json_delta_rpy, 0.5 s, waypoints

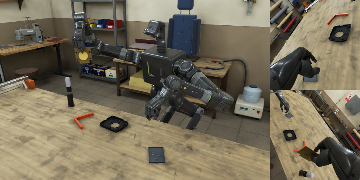R 500 -288 412, 0 -1 -100, 71 70 0, 0, tips 16 36 124, 16 58 125, 6 45 63, -10 43 56, -22 41 51. L 471 288 135, 0 0 -100, -88 48 0, 10, tips 15 -29 125, 15 -65 125, 7 -44 74, -10 -40 66, -21 -39 60. Base. Camera 1265 967 734, -65 -66 -39, -71 70 -2

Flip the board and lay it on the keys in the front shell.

{"right": {"position": {"x": -0.5, "y": -0.9, "z": 0.4}, "rotation": {"roll": 0.1, "pitch": 0.0, "yaw": 0.0}, "thumb": {"thumb_x": 1.5, "thumb_y": 10.0, "thumb_z": -3.0}, "index": {"index_x": 1.6, "index_y": -11.3, "index_z": -3.9}, "middle": {"middle_x": 0.0, "middle_y": 0.1, "middle_z": 0.1}, "ring": {"ring_x": -0.2, "ring_y": 0.1, "ring_z": -0.1}, "little": {"little_x": 0.5, "little_y": 0.0, "little_z": 0.4}}, "left": {"position": {"x": -0.1, "y": -0.2, "z": 0.2}, "rotation": {"roll": 0.1, "pitch": 0.0, "yaw": 0.0}, "thumb": {"thumb_x": -0.1, "thumb_y": 0.3, "thumb_z": -0.1}, "index": {"index_x": -0.2, "index_y": -0.4, "index_z": 0.7}, "middle": {"middle_x": 0.0, "middle_y": 0.5, "middle_z": -0.4}, "ring": {"ring_x": 0.0, "ring_y": -0.1, "ring_z": -0.3}, "little": {"little_x": -0.3, "little_y": -0.4, "little_z": -0.4}}, "base": {"forward": -11.2, "left": 83.7, "turn_left": -2.1}}
